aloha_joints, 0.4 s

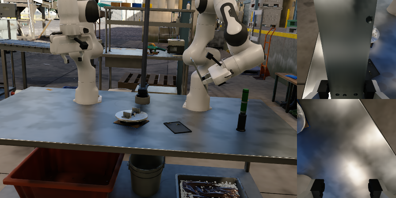R joints 63 -5 -53 119 0 64 -41, 587 -272 1114, -1 8 -100, 77 -63 -6, 58. L joints -31 4 16 129 56 81 50, 541 327 1044, -4 -86 -50, -100 1 7, 43. Camera 1883 149 1309, -96 -6 -27, -7 100 4
[-0.549, 0.075, 0.284, 2.251, 0.970, 1.410, 0.865, 0.54, 1.092, -0.095, -0.927, 2.080, 0.004, 1.115, -0.720, 0.72]

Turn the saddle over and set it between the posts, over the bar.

[-0.452, 0.128, 0.363, 2.300, 1.185, 1.347, 0.962, 0.42, 1.028, 0.162, -0.885, 1.949, 0.580, 1.119, -1.043, 0.72]
